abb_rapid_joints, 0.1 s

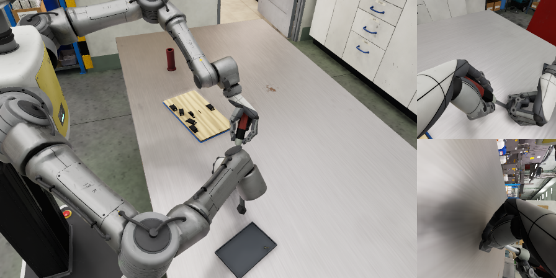R joints 46 64 -56 99 129 -51 -134, 613 -205 9, 53 52 -67, -70 71 0, 0, tips 19 46 123, 20 56 124, 7 48 70, -11 45 62. L joints 98 27 -104 88 95 -25 74, 659 -151 100, -41 -43 -81, -90 35 27, 19, tips 15 -30 134, 26 -65 134, 7 -66 135, -11 -47 60. Torso joints 626. Base. Camera 327 -848 794, 22 70 -67, 95 -30 0
T_ROB_R: MoveAbsJ [46.4,64.1,-55.5,99.0,128.8,-51.1,-133.5], vmax, fine, tool0;
T_ROB_R: g_MoveTo 0.0;
T_ROB_R: Set_thumb [18.9,46.3,122.7];
T_ROB_R: Set_index [19.5,56.4,123.8];
T_ROB_R: Set_middle [7.1,48.1,69.9];
T_ROB_R: Set_ring [-10.6,45.3,61.8];
T_ROB_L: MoveAbsJ [98.1,26.9,-104.1,87.7,95.3,-25.0,74.4], vmax, fine, tool0;
T_ROB_L: g_MoveTo 19.4;
T_ROB_L: Set_thumb [15.2,-30.1,133.7];
T_ROB_L: Set_index [26.1,-65.4,134.4];
T_ROB_L: Set_middle [6.7,-65.9,134.5];
T_ROB_L: Set_ring [-11.0,-46.9,60.2];
Set_torso [625.9];
Set_base [0.0,0.0,0.0];

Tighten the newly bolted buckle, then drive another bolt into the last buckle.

T_ROB_R: MoveAbsJ [46.6,64.1,-55.5,99.1,128.8,-51.0,-133.3], vmax, fine, tool0;
T_ROB_R: g_MoveTo 0.1;
T_ROB_R: Set_thumb [19.9,51.3,120.7];
T_ROB_R: Set_index [20.2,51.4,121.3];
T_ROB_R: Set_middle [7.0,48.2,70.0];
T_ROB_R: Set_ring [-10.6,45.3,61.7];
T_ROB_L: MoveAbsJ [98.2,27.1,-103.9,87.9,95.5,-25.2,74.2], vmax, fine, tool0;
T_ROB_L: g_MoveTo 4.2;
T_ROB_L: Set_thumb [6.2,-61.1,121.8];
T_ROB_L: Set_index [23.2,-51.8,129.6];
T_ROB_L: Set_middle [6.2,-53.2,128.8];
T_ROB_L: Set_ring [-11.0,-47.0,60.2];
